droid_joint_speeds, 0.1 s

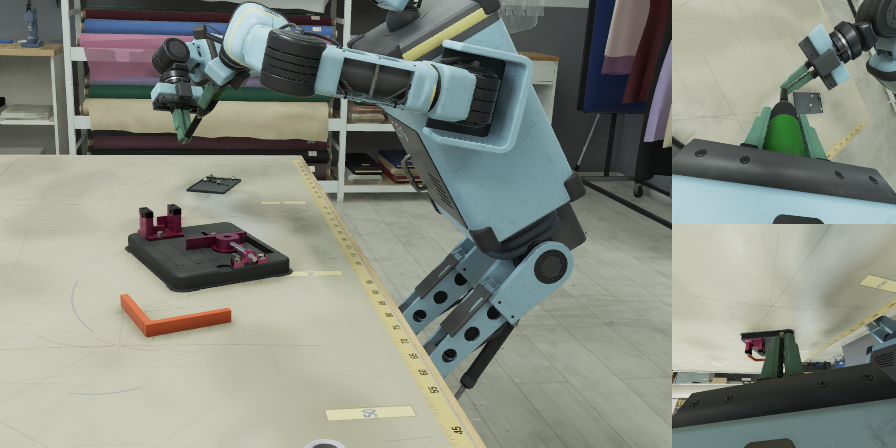R joints 117 46 -82 78 122 -82 95, 575 -208 161, -14 60 -79, -91 -39 -13, 5. L joints 131 16 -85 102 -103 58 60, 520 -113 259, 36 -59 -72, -60 -74 30, 36. Torso joints 346. Base. Camera 567 1636 488, -18 -94 -28, -98 18 4

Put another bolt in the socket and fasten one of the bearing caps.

[0.00, 0.00, 0.00, 0.00, 0.00, 0.00, 0.00, 0.82, 0.00, 0.00, 0.00, 0.00, 0.00, 0.00, 0.00, 1.00, 0.000, 0.000, 0.000, 0.00]
